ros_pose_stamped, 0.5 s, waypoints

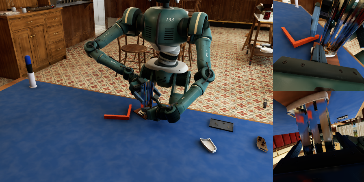R 421 77 105, 42 84 -35, -90 44 0, 110. L 453 57 42, -43 -85 -32, -89 45 0, 0. Base. Camera 1423 457 670, -81 -37 -44, -42 91 1
right_pose: {position: {x: 0.4214, y: 0.0773, z: 0.1048}, orientation: {x: -0.435, y: 0.695, z: 0.301, w: 0.487}}
right_gripper: {position: 0.1100}
left_pose: {position: {x: 0.4527, y: 0.0571, z: 0.0425}, orientation: {x: 0.427, y: -0.691, z: 0.305, w: 0.497}}
left_gripper: {position: 0.0000}
base: {forward: 0.0000, left: 0.0000, turn_left: 0.000}

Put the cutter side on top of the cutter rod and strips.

left_pose: {position: {x: 0.4526, y: 0.0571, z: 0.0424}, orientation: {x: 0.427, y: -0.691, z: 0.305, w: 0.497}}
left_gripper: {position: 0.0090}
base: {forward: 0.0001, left: -0.0001, turn_left: 0.000}
